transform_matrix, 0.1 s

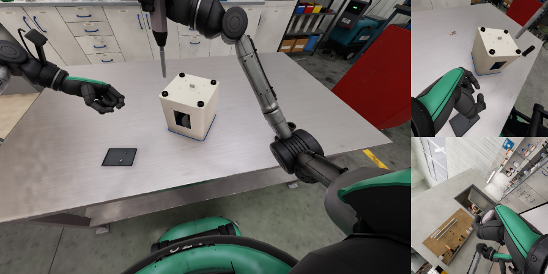R 526 51 483, -19 97 15, 96 15 23, 0, tips 36 65 102, 20 36 70, 5 35 71, -9 30 68, -21 28 67. L 511 176 197, -60 -47 -65, -78 54 33, 4, tips 17 -33 107, 18 -61 108, 6 -43 74, -10 -40 66, -22 -39 59. Base. Camera 140 -18 509, 57 -15 -81, -22 -98 3
right matrix: -0.202 0.960 -0.192 0.526 -0.188 0.155 0.970 0.051 0.961 0.232 0.149 0.483; gripper: 0.000; thumb: 0.036 0.065 0.102; index: 0.020 0.036 0.070; middle: 0.005 0.035 0.071; ring: -0.009 0.030 0.068; little: -0.021 0.028 0.067
left matrix: -0.197 -0.777 -0.598 0.511 -0.704 0.536 -0.465 0.176 0.682 0.329 -0.653 0.197; gripper: 0.004; thumb: 0.017 -0.033 0.107; index: 0.018 -0.061 0.108; middle: 0.006 -0.043 0.074; ring: -0.010 -0.040 0.066; little: -0.022 -0.039 0.059
base: 0.000 0.000 0.000

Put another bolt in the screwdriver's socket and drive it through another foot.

right matrix: -0.213 0.954 -0.212 0.509 -0.222 0.164 0.961 0.037 0.951 0.252 0.177 0.476; thumb: 0.033 0.073 0.097; index: 0.021 0.042 0.053; middle: 0.005 0.042 0.056; ring: -0.011 0.040 0.048; little: -0.023 0.040 0.047
left matrix: -0.405 -0.662 -0.630 0.501 -0.659 0.689 -0.300 0.185 0.633 0.294 -0.716 0.177; gripper: 0.003; index: 0.019 -0.061 0.108; middle: 0.007 -0.043 0.074; ring: -0.010 -0.039 0.065; little: -0.021 -0.040 0.060
